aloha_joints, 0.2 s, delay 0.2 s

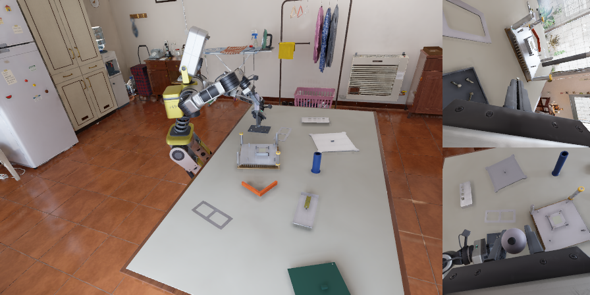R joints 121 23 -104 112 -98 86 -77, 458 -71 278, 55 -15 -82, -26 -97 0, 35. L joints 56 34 -71 77 -54 59 -29, 465 19 75, -15 -88 -45, -64 -26 72, 2. Torso joints 359. Base. Camera 296 -1560 873, -6 85 -52, 100 1 -9
[0.984, 0.588, -1.245, 1.342, -0.938, 1.037, -0.501, 0.02, 2.117, 0.398, -1.812, 1.962, -1.707, 1.502, -1.339, 0.31, 0.359, 0.000, 0.000, 0.000]

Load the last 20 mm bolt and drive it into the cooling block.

[0.797, 0.488, -1.021, 1.216, -0.843, 1.143, -1.263, 0.03, 2.118, 0.398, -1.810, 1.962, -1.706, 1.503, -1.339, 0.13, 0.359, 0.000, 0.000, 0.000]
